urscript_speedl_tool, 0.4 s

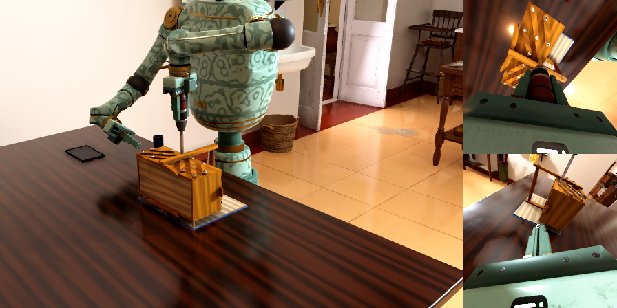R -325 637 1747, 73 30 -61, -41 -53 -74, 2. L -148 463 1542, 0 100 0, 51 0 86, 35. Base. Camera 757, 0 36 93, 100 -1 0

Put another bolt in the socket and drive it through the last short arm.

speedl(in_tool([0.040, 0.026, 0.074, -0.11, 0.28, 0.94]), a=5) # right
rq_move(255) # right
speedl(in_tool([0.000, 0.000, -0.001, 0.00, 0.00, 0.00]), a=5) # left
rq_move(196) # left
set_base([0.000, 0.000, 0.000])
